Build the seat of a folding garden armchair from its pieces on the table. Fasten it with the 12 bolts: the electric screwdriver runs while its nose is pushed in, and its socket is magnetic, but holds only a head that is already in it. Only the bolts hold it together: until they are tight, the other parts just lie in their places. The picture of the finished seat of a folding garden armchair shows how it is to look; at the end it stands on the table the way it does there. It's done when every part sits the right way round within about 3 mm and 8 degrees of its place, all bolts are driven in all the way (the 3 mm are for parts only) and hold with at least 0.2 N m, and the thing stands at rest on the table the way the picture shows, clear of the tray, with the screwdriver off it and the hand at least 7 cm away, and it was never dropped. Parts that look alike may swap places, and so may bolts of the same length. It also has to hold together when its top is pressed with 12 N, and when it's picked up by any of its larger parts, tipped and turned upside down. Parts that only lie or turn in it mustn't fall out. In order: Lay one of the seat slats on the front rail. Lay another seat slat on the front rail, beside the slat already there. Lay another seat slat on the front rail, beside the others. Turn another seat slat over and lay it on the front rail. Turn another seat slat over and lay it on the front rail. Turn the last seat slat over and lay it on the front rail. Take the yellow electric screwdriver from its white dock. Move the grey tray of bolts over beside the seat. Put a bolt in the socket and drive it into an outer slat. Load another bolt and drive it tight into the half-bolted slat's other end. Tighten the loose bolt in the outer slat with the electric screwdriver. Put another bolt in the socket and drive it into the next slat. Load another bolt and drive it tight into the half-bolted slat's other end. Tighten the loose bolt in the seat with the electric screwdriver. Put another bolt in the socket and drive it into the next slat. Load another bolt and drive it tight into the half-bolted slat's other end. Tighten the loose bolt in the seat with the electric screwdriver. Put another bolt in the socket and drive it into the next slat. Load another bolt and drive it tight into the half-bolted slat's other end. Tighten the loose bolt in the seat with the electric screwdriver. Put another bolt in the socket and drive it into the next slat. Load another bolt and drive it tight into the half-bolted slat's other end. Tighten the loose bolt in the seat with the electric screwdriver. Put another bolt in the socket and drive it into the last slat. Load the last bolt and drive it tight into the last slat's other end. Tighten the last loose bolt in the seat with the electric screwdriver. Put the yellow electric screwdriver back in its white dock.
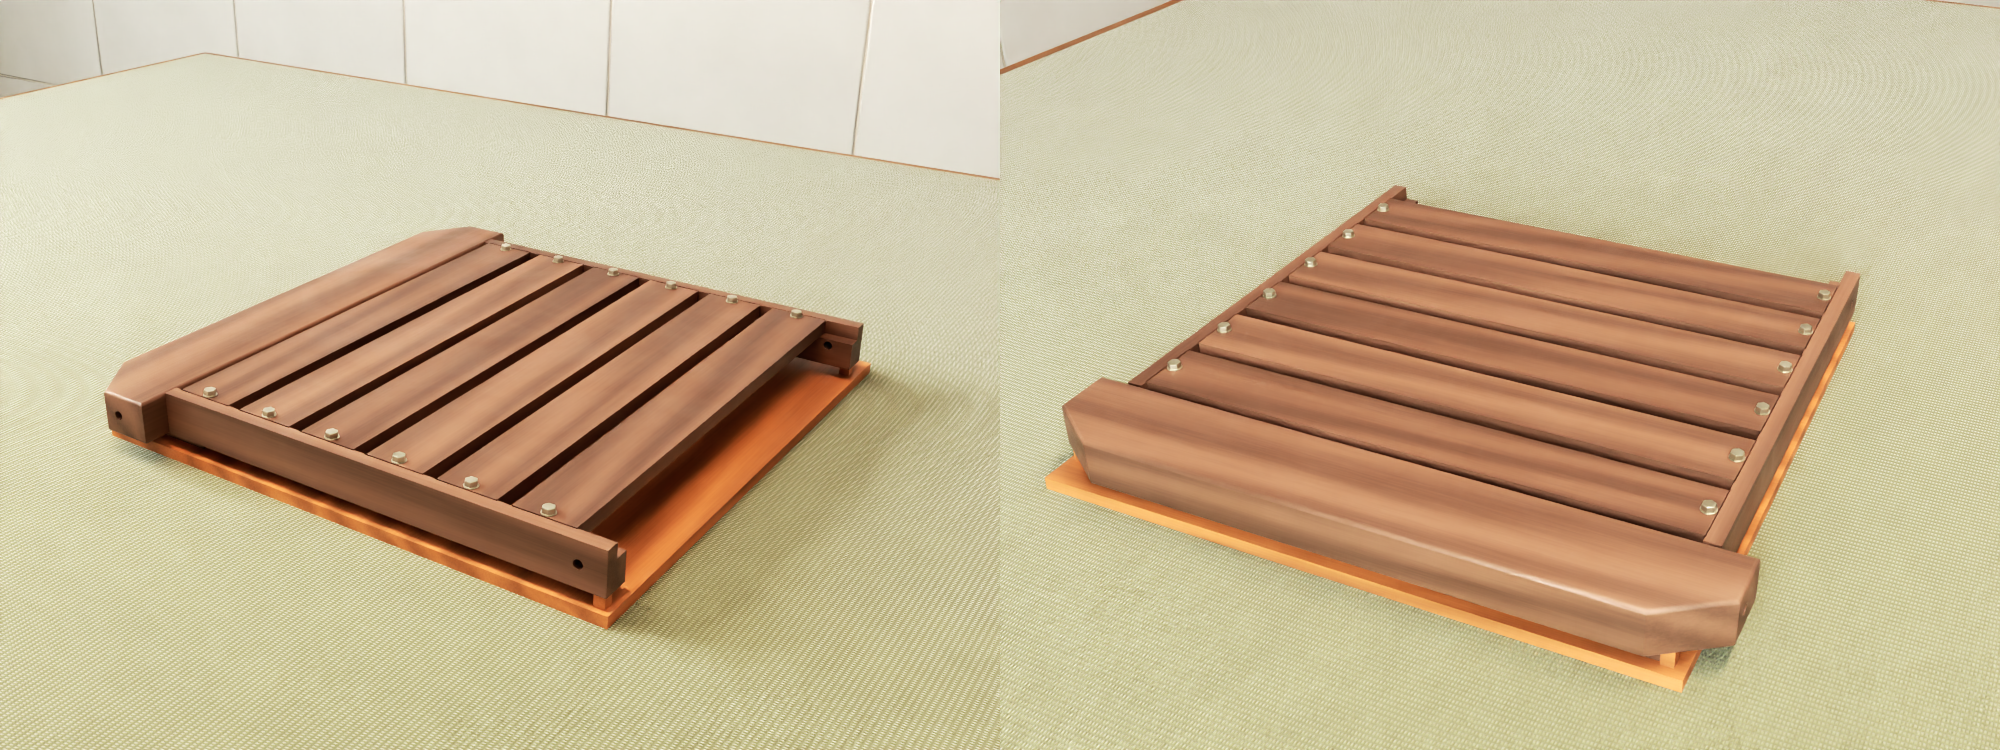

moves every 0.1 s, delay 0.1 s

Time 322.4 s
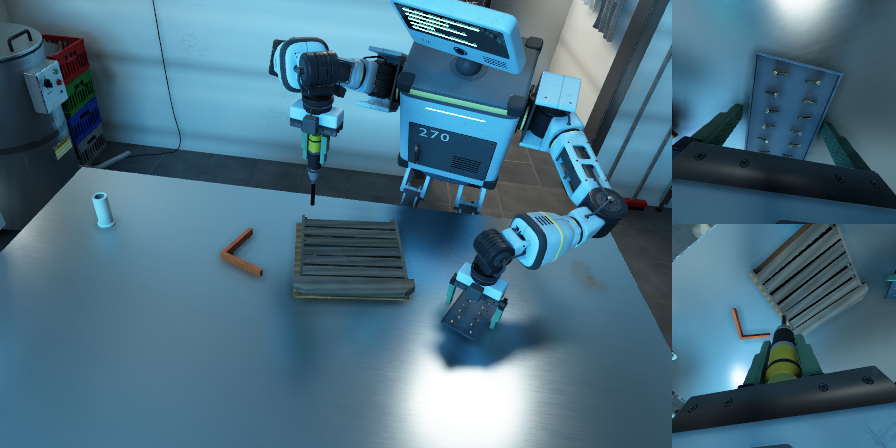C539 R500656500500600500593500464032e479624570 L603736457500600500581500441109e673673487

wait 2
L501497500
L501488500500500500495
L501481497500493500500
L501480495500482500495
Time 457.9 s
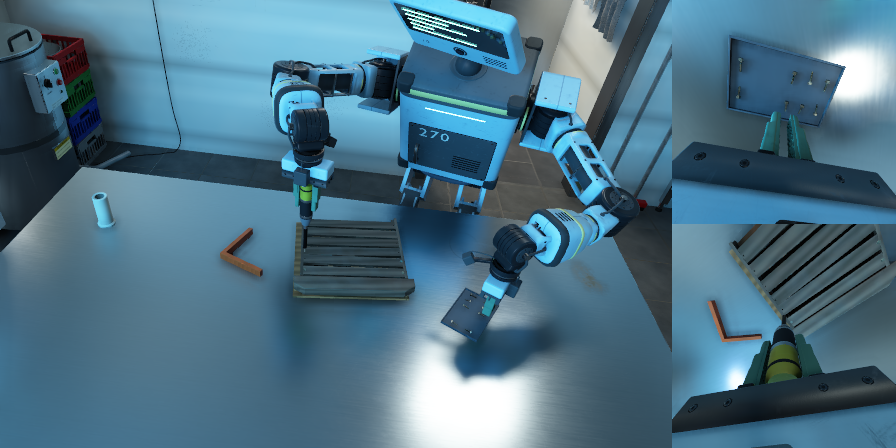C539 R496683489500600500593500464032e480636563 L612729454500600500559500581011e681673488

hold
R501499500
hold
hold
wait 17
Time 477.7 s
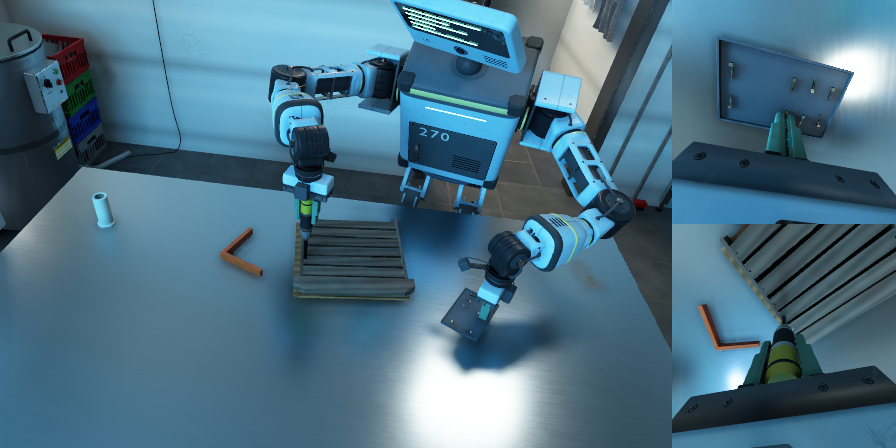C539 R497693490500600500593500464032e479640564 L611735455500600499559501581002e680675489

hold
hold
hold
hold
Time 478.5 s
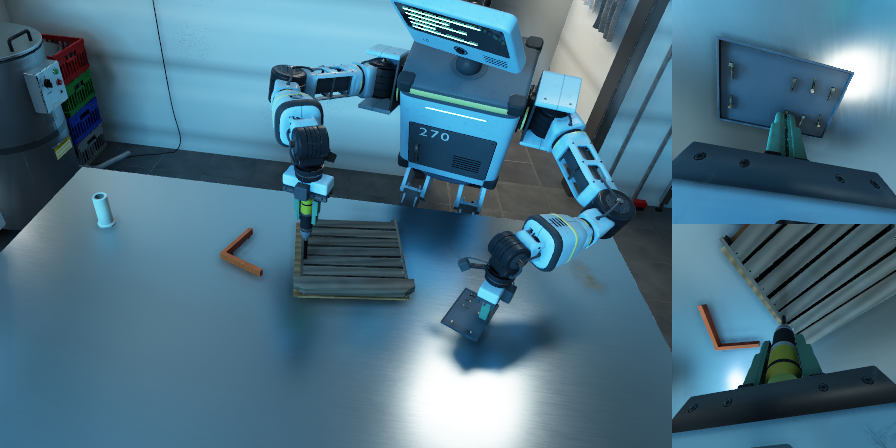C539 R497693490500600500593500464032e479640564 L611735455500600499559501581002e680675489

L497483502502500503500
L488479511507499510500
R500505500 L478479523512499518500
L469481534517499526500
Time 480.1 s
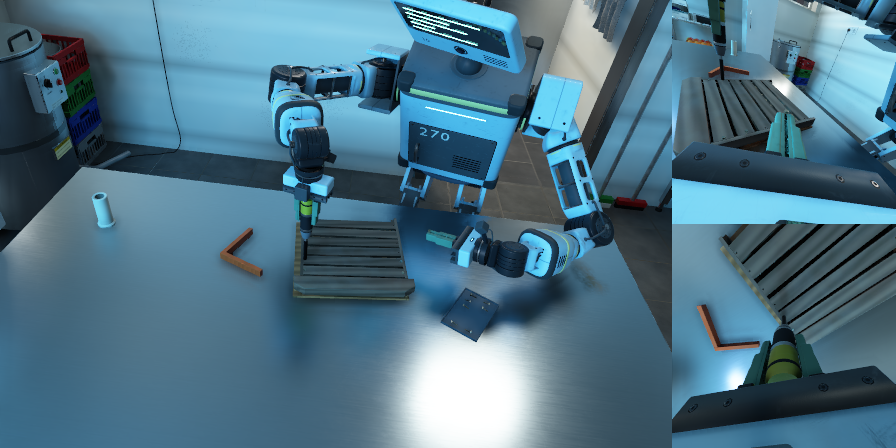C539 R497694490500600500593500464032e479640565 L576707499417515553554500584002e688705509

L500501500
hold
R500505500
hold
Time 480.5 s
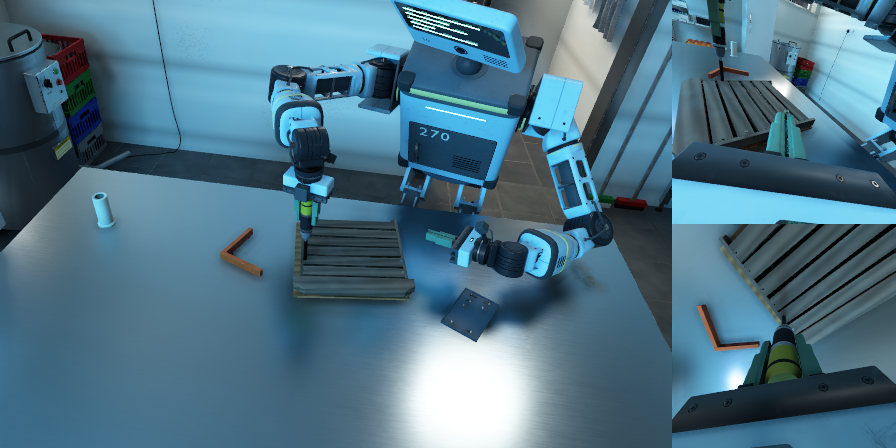C539 R497694490500600500593500464032e479641565 L576707500417515553554500584002e688705509

hold
hold
hold
hold
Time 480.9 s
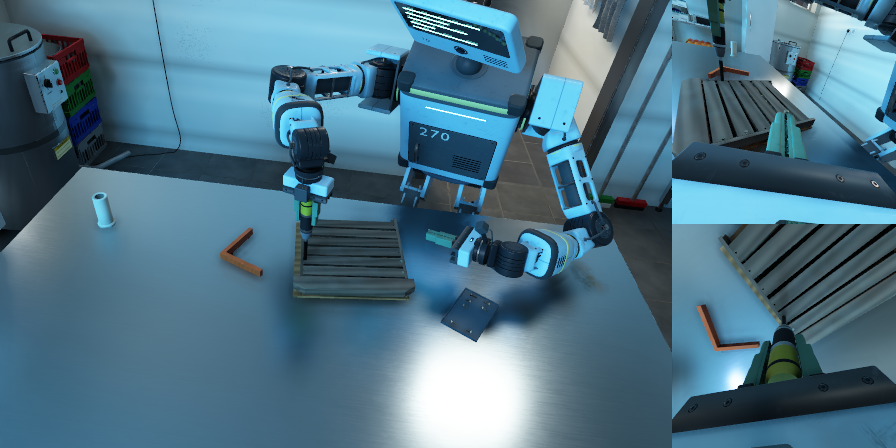C539 R497694490500600500593500464032e479641564 L576707500417515553554500584002e688705509

hold
hold
hold
hold
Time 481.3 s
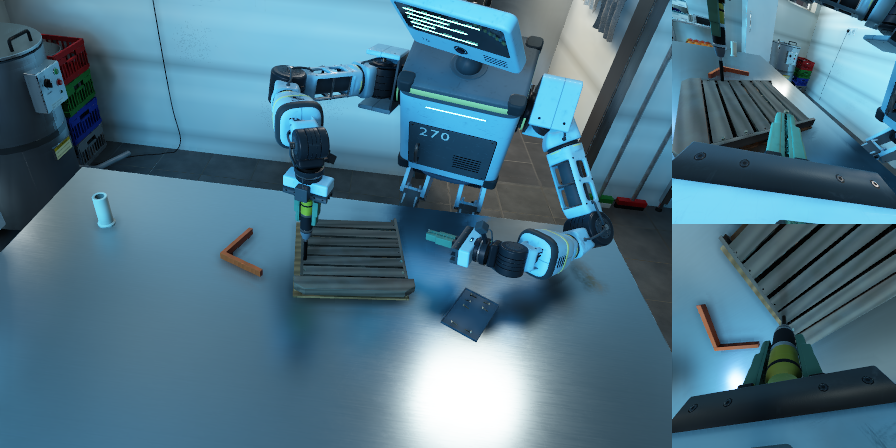C539 R497694490500600500593500464032e479641564 L576707500417515553554500584002e688705509

hold
hold
hold
hold
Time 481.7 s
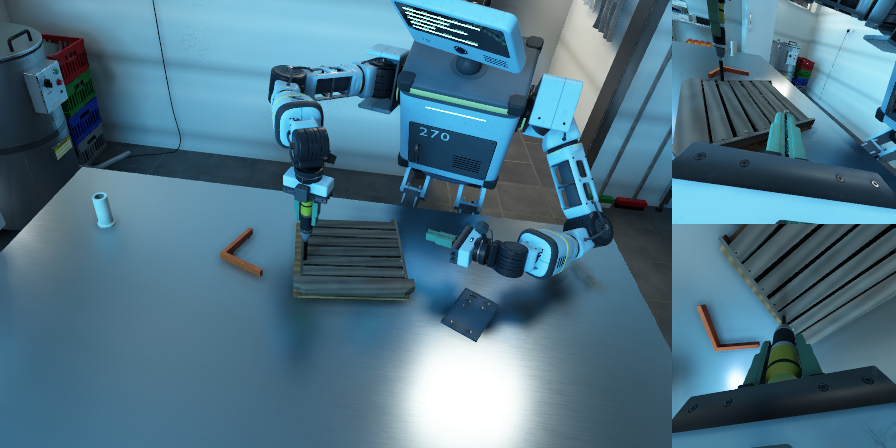C539 R497694490500600500593500464032e479641564 L576707500417515553554500584002e688705509

hold
hold
hold
hold
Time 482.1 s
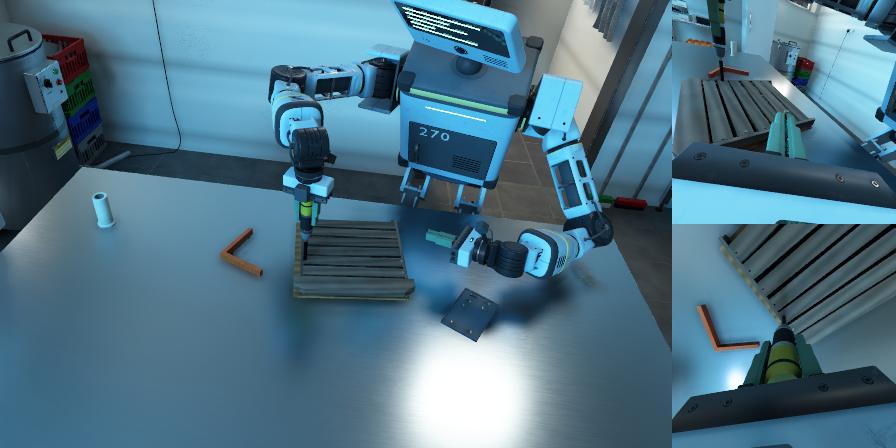C539 R497694490500600500593500464032e479641564 L576707500417515553554500584002e688705509

R500504500500498500500
R500497500500496500500
R500476500
R503463500
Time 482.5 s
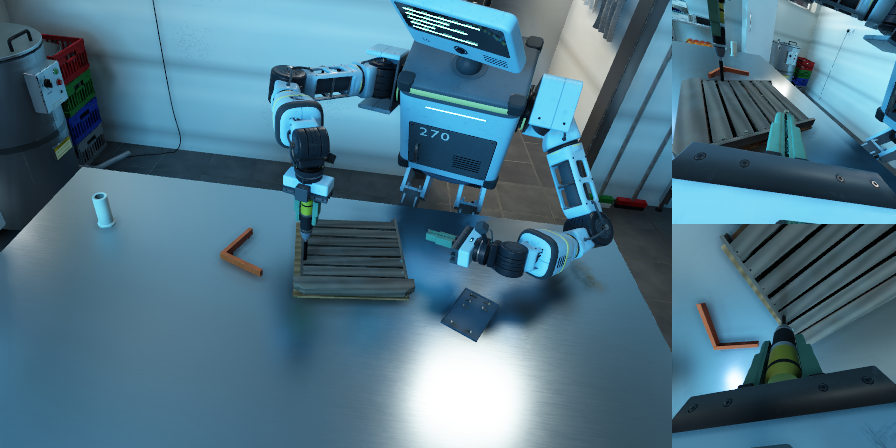C539 R497693490500600500595500467032e479639565 L576707499417515553554500584002e688705509

R513470500
R525490501
R534499501500501500500
R539499502
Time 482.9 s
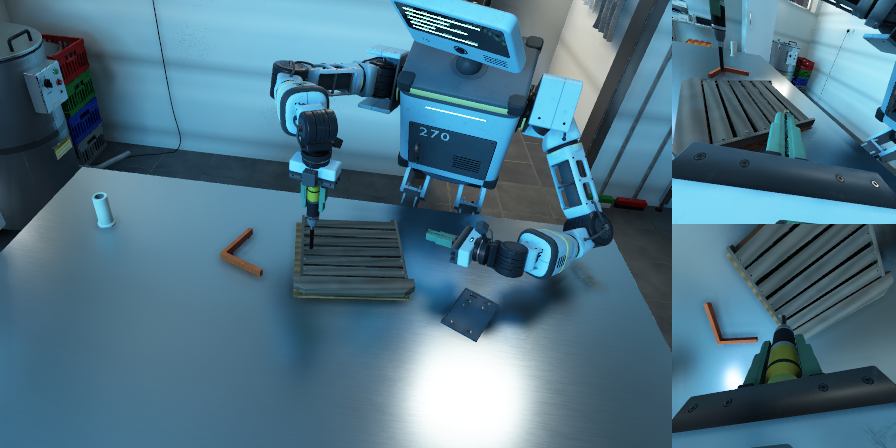C539 R504684490500600500595500467032e481636562 L576707499417515553554500584002e688705509

R541499502e510495489
R541499502
R542499502500501500500
R541500502
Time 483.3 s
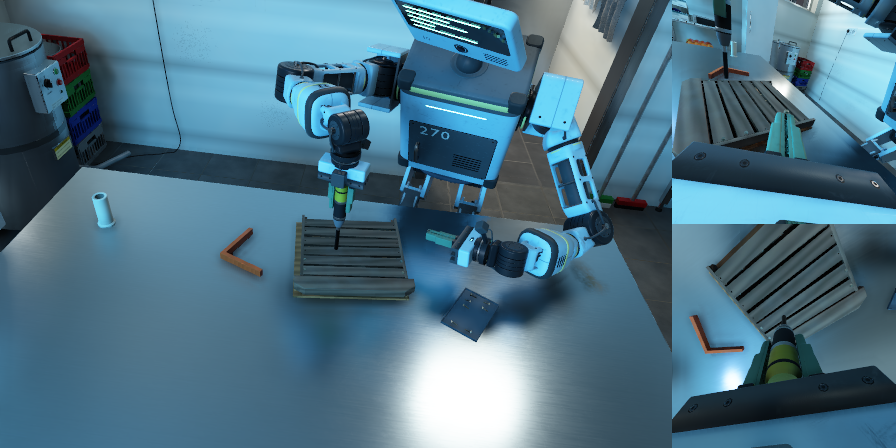C539 R521683490500600500594500466032e486635557 L576707499417515553554500584002e688704510

R541498502e516495486
R541498502500501499500
R540498502
R540497501
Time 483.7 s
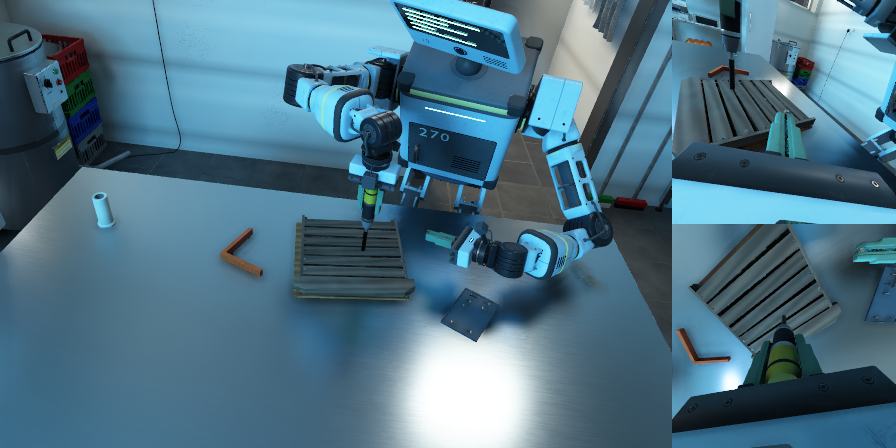C539 R541683491500600500594500465032e493634551 L576707499417515553554501584002e688705509

R540500502
R539499502500501500500e522495486
R533499502 Le500497499
R525499502
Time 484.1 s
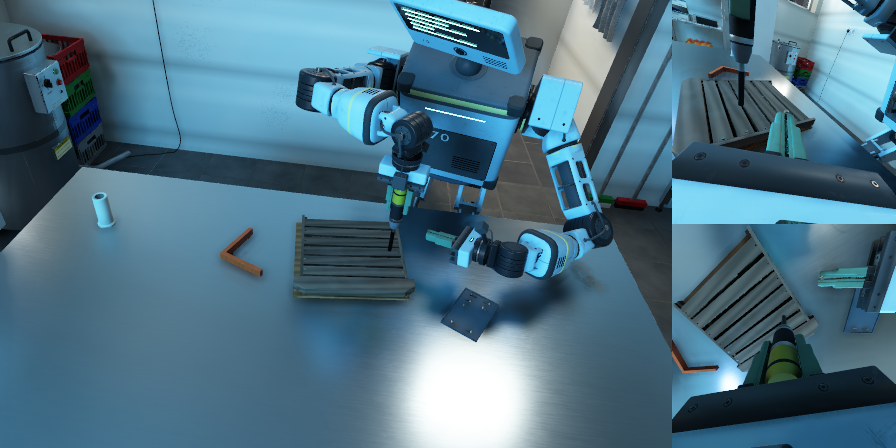C539 R556683491500600500593500464032e502632545 L576708500417515554554500584002e688705509

R513498501
hold
hold
hold
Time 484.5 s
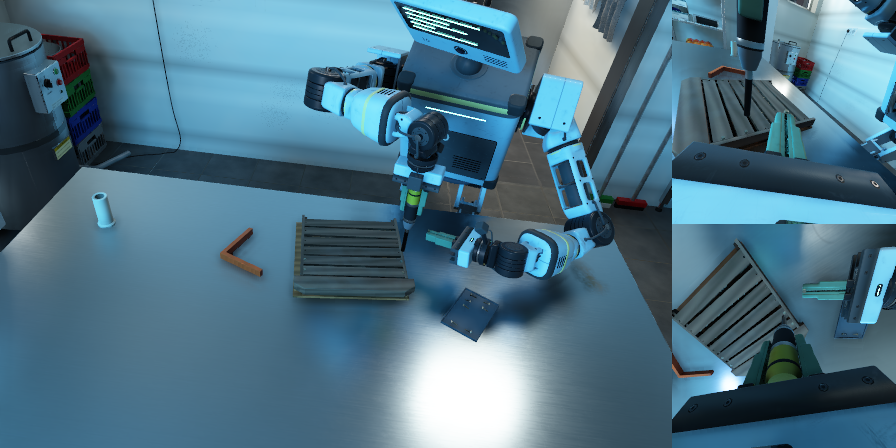C539 R560683492500600500593500464032e503631544 L576707499417515553554500584002e688704509

hold
hold
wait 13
R500499500500498500500
R500492500500496500500
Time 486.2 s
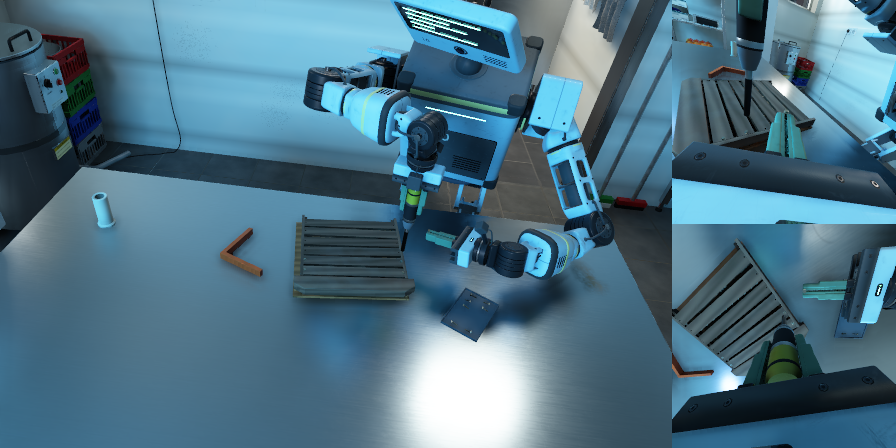C539 R560683492500600500594500465032e503631544 L576707499417515553554500584002e688704509

R500472499
R500461499
R501480500
R502508500500501500500
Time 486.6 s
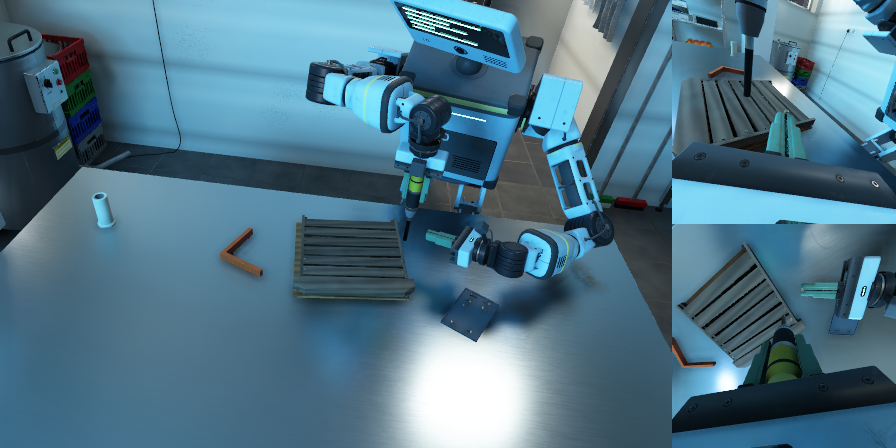C539 R560673492500600500594500467032e505627544 L576707500417515553554500584002e688704509

R502528500500502500500
R501534500500503500500
R501533501
R501527501500501500500
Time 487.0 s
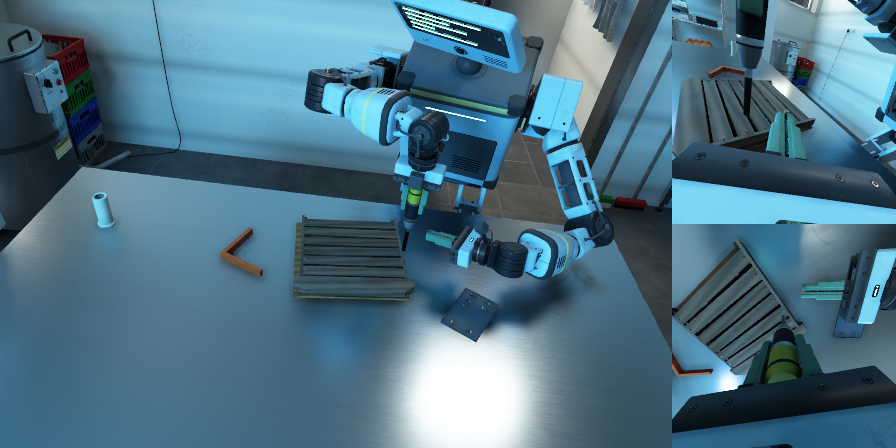C539 R561686491500600500593500464032e504634543 L576707499417515553554500584002e688704509

R500518500e499507499
R500511500
R500506500
R500504500
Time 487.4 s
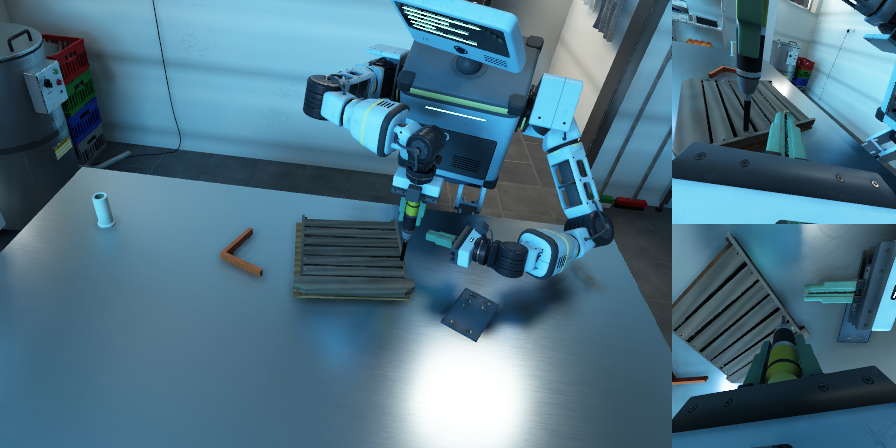C539 R561692492500600500593500464032e503636542 L576707499417515553554500584002e688704509

R500501499
R500500499
R501500500
R501500501
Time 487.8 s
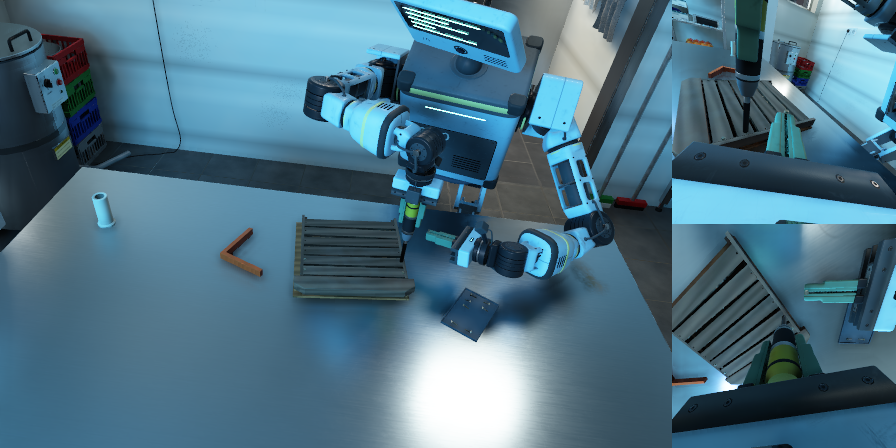C539 R561692491500600500593500464032e504637542 L576707499417515553554500584002e688704509

R501501502
R500501502
R499501502
R498501501
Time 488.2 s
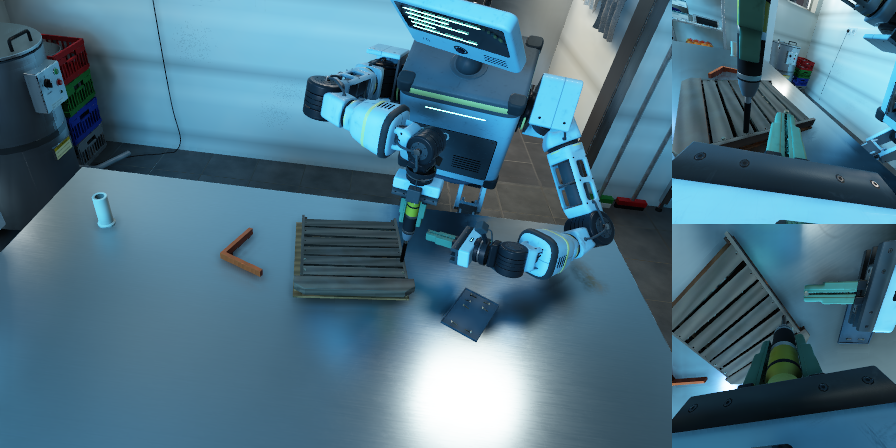C539 R561692492500600499593500464032e503637543 L576707499417515553554500584002e688704509

R498501500
R499501499
R500502499
R501503500
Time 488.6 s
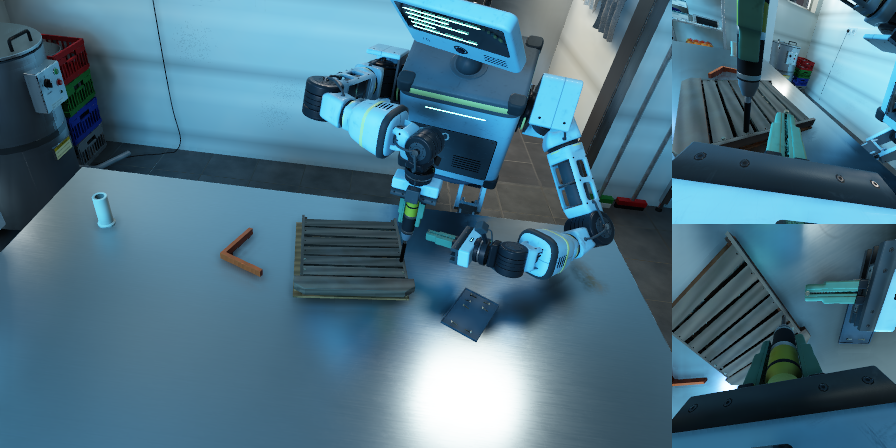C539 R561693492500600500593500464032e503637543 L576707500417515553554500584002e688704509

R501504500
R501505500
R500506499
R500506499
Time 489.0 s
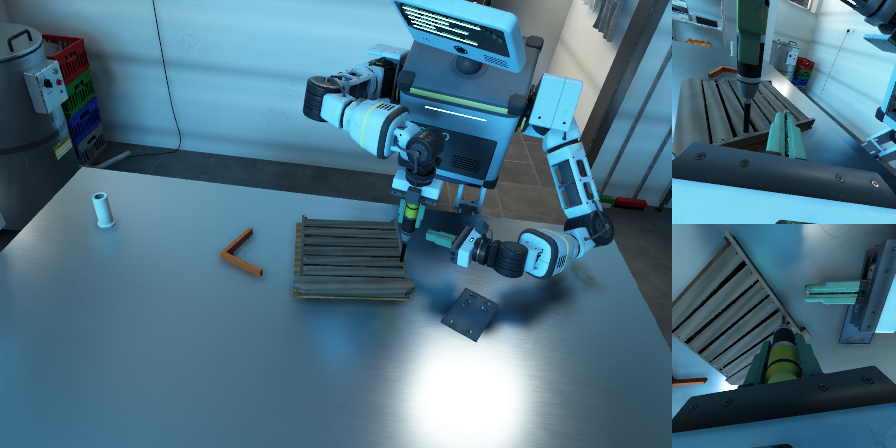C539 R561694492500600500593500464032e503637542 L576707500417515553554500584002e688704509

hold
R500504500
hold
R500504500
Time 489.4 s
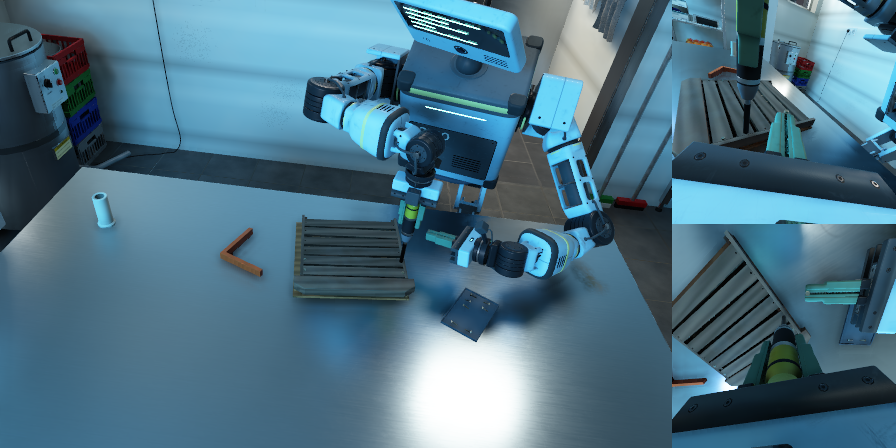C539 R561694492500600500593500464032e503638542 L576707500417515553554500584002e688704509

hold
R500504500
hold
hold
